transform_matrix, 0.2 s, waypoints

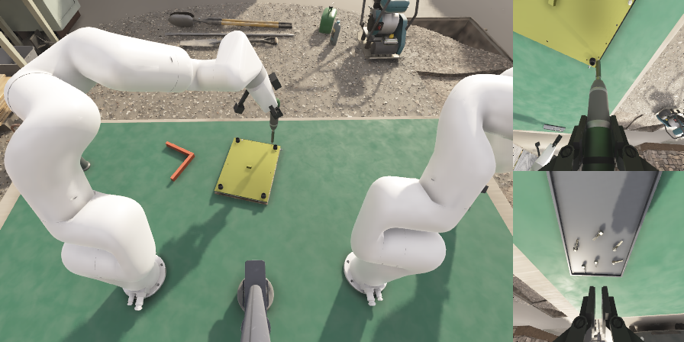R 393 -729 72, 37 -7 -93, 19 98 0, 8. L 532 -72 216, 11 -44 -89, 97 24 0, 29. Camera -90 -1 795, 55 -1 -84, -2 -100 0
right matrix: -0.911 0.190 0.366 0.393 0.177 0.982 -0.068 -0.729 -0.373 0.003 -0.928 0.072; gripper: 0.008
left matrix: -0.211 0.971 0.109 0.532 0.865 0.238 -0.443 -0.072 -0.456 0.001 -0.890 0.216; gripper: 0.029

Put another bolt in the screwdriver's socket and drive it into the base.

right matrix: -0.909 0.205 0.362 0.393 0.189 0.979 -0.079 -0.731 -0.371 -0.003 -0.929 0.057; gripper: 0.009
left matrix: -0.204 0.973 0.110 0.532 0.865 0.231 -0.446 -0.072 -0.460 0.004 -0.888 0.217; gripper: 0.000
